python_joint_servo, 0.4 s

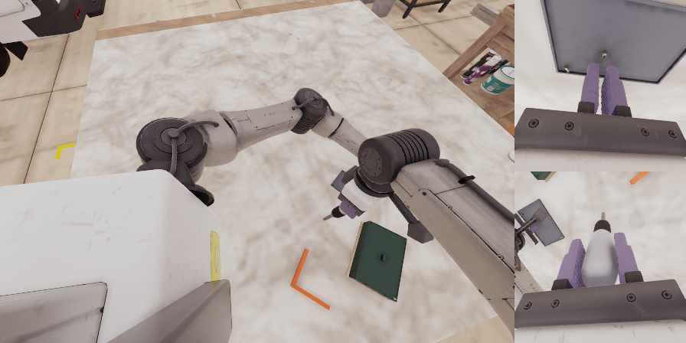R joints 109 -8 -102 92 104 -88 -21, 406 130 1062, 9 -20 -98, -89 -46 1, 34. L joints 70 33 -91 69 -109 71 -101, 626 258 797, 9 7 -99, -63 78 0, 8. Torso joints 330. Base. Camera 167 60 1457, 5 42 -91, 99 -12 0
right.servo_j([1.899, -0.133, -1.774, 1.607, 1.820, -1.527, -0.369])
right.gripper.move(0.034)
left.servo_j([1.215, 0.579, -1.593, 1.212, -1.902, 1.243, -1.761])
left.gripper.move(0.008)
torso.move(0.330)
base.move(0.000, 0.000, 0.000)

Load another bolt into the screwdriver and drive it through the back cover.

right.servo_j([1.898, -0.130, -1.771, 1.607, 1.822, -1.526, -0.371])
right.gripper.move(0.013)
left.servo_j([1.191, 0.564, -1.605, 1.179, -1.935, 1.203, -1.755])
left.gripper.move(0.009)
